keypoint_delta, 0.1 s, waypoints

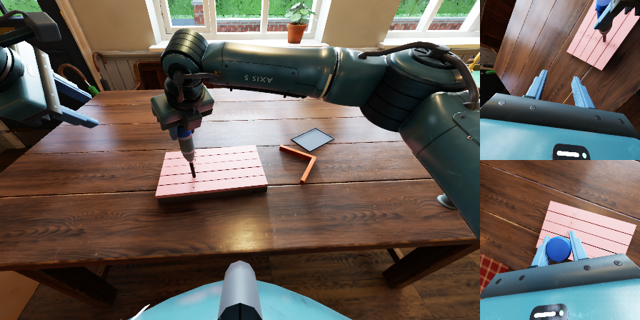R -141 259 393, -30 87 40, 79 0 61, 34. L -298 173 339, 11 76 63, 38 56 -74, 48. Base. Head 0 42. Camera 451, 0 67 74, 100 0 0

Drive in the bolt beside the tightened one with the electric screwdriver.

R499505500512500509490500491 L499500501502500499502500499 B499500500 E500501
